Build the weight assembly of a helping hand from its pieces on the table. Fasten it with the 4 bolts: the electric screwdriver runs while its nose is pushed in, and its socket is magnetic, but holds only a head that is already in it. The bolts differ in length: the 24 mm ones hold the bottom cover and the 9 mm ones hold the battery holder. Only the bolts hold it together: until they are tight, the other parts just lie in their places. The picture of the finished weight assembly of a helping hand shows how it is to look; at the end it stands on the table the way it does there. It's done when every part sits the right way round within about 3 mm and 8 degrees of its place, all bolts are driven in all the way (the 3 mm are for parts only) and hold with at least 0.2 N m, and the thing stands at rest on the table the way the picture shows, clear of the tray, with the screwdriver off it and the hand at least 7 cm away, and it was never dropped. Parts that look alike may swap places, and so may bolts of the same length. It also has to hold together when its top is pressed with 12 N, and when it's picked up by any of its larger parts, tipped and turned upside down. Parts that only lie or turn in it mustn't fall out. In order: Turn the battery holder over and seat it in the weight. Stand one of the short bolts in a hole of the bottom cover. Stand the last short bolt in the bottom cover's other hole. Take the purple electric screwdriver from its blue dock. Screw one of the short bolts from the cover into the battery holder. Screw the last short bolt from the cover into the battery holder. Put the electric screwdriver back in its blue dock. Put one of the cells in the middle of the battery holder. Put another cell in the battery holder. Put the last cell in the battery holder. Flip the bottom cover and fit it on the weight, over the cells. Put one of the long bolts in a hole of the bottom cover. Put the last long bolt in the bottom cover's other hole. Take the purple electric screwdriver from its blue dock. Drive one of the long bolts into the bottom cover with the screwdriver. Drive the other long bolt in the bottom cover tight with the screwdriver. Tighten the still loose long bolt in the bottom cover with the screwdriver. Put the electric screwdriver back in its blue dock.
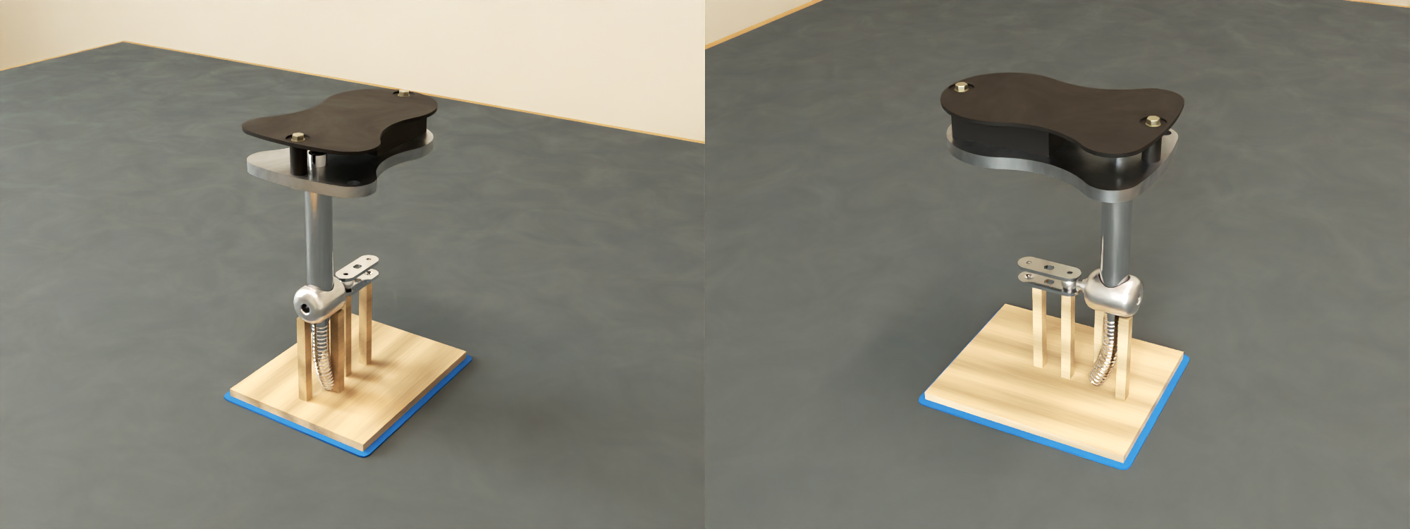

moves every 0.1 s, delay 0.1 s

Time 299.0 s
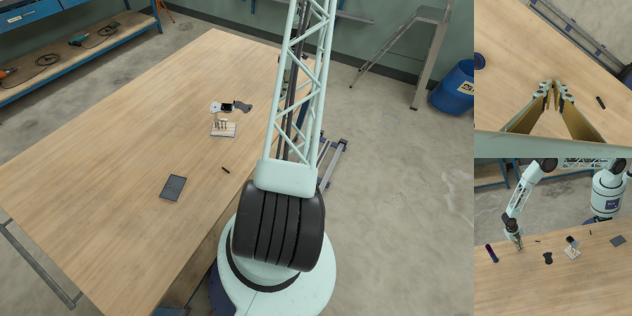C554 R562696514498600500490500401006e545530430

hold
R500502499
hold
hold
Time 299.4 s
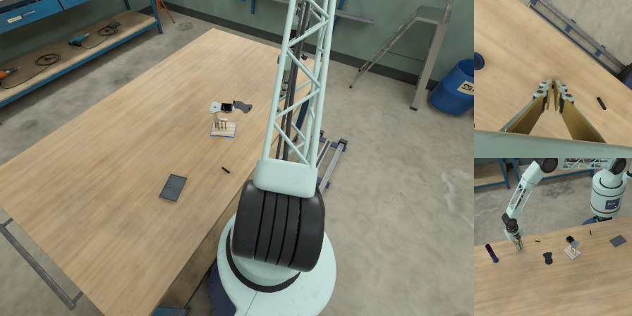C554 R562697514499600500490500401006e544531431

hold
hold
hold
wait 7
R499501500
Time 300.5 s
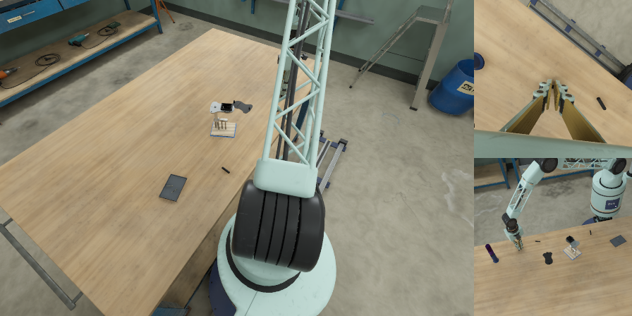C554 R562697514499600500490500401006e544531430

R498501500
R497501500
R496501500
R496501500
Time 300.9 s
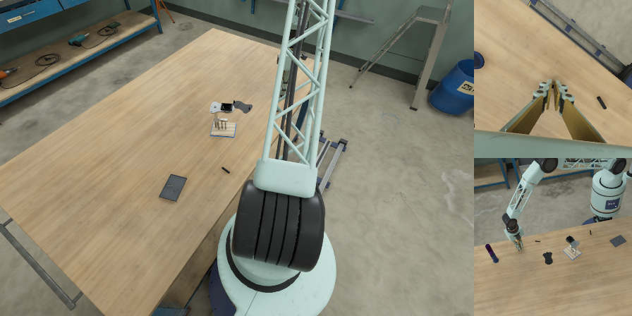C554 R562697514499600501490500401006e544531430

R495500500
R495500500
R495501500
R496501501
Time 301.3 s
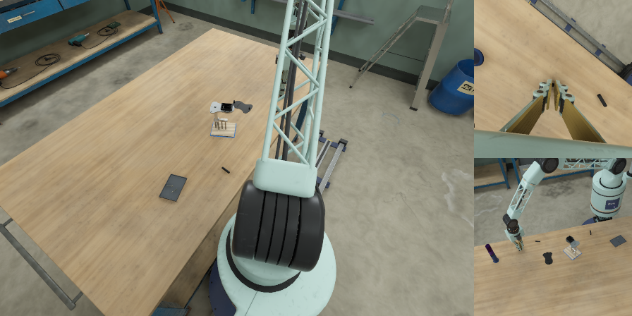C554 R560697514499600500490500401006e543530431

R496501501
R496501501
R495501500
R495501500
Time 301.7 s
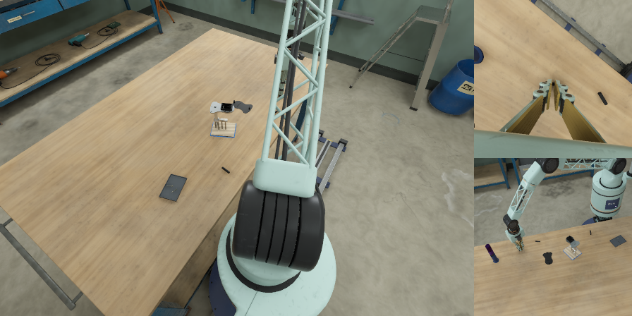C554 R558697515499600500490500401006e542530431

R496501500
R496501501
hold
R498501501
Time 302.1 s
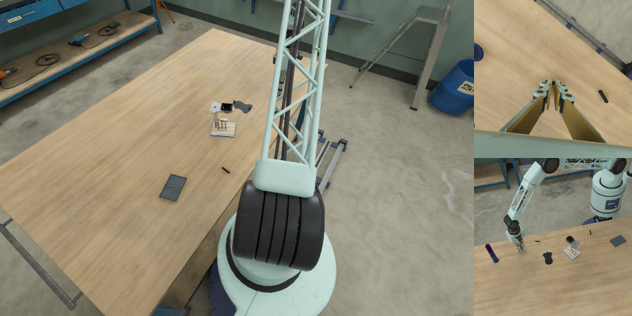C554 R556697515499600500490500401006e541530431

R499501500
hold
hold
hold
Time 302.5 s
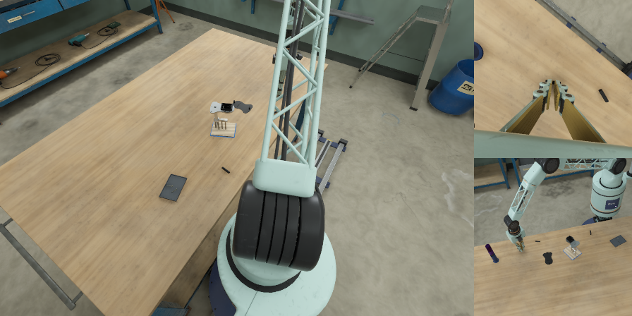C554 R556697515499600500490500401006e540530431

hold
hold
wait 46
R500499500
R500497500
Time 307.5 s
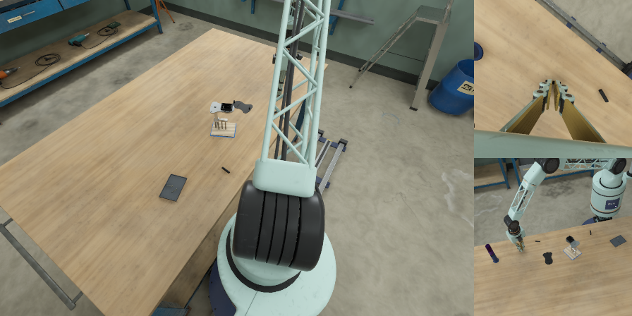C554 R556697515499600500490500401006e540530431

R500495500
R500494501
R498494501500500501500
R496494501500500503540
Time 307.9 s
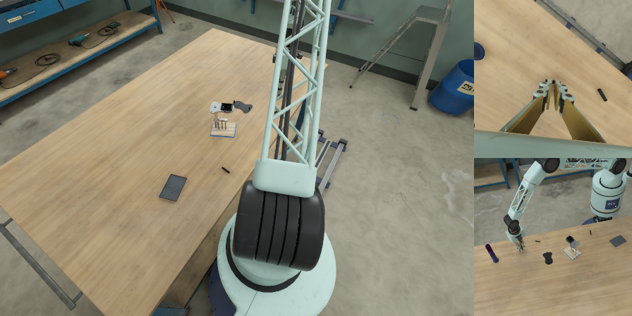C554 R556695515499600500490500401006e540529430

R495494501501500506540
R494495501501500510540
R493496500501500515540
R493498501502500518540
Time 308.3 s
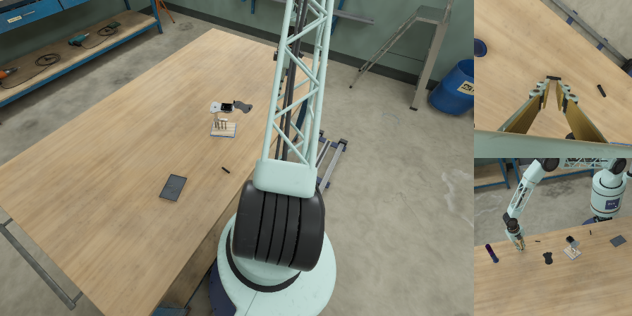C554 R554693515492600501490501401026e543528430

R493499501502500520500
R490499501502500521500
R487501501502501522500
R484503501503501522500
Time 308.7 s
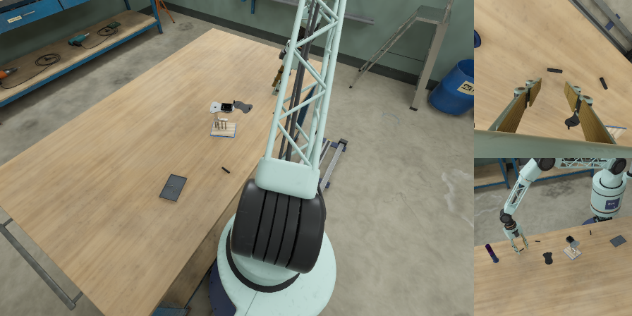C554 R551692515472596503490500401066e553532429

R481504501503501522500
R478505501503500521500
R477505501503500521500
R478506501502501520500
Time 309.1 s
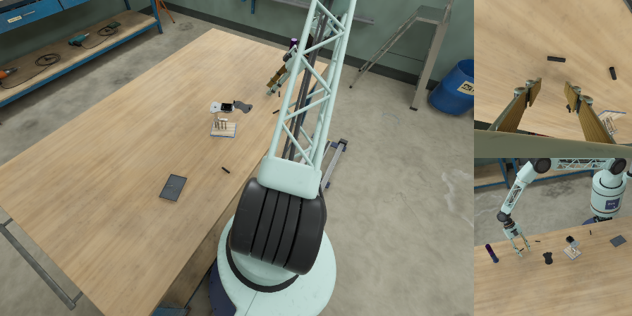C554 R543693516444583506489500401066e562541430

R484504501502501517500
R488503501502501513500
R493501500
R497501500501500504500
